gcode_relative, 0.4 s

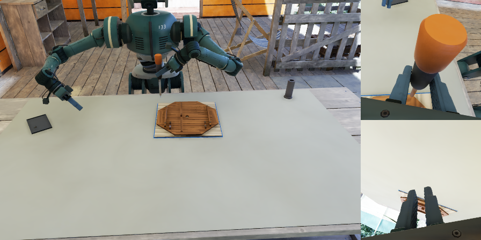R 434 -352 105, 18 68 -71, -86 -24 -45, 12. L 352 42 239, -20 -77 -60, -97 26 0, 29. Base. Camera 1610 95 793, -83 3 -55, 5 100 -1

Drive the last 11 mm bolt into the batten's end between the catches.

T1 G91 G1 X5.8 Y-91.0 Z-11.3 A-17.5 B-0.4 C4.7 S12.4
T2 G91 G1 X-43.0 Y61.6 Z-22.3 A-0.4 B0.0 C-14.5 S0.1
